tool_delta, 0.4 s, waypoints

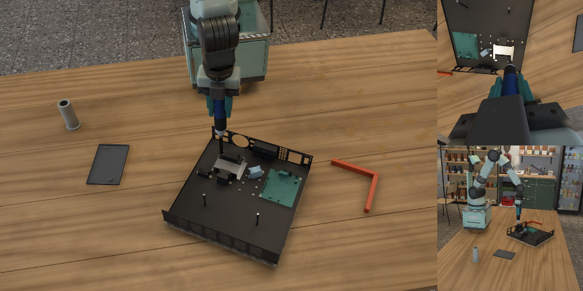R -11 664 674, 0 100 1, -99 0 12, 32. Camera 892, -2 76 64, 100 2 0

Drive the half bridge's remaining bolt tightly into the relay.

R500496501499500444469
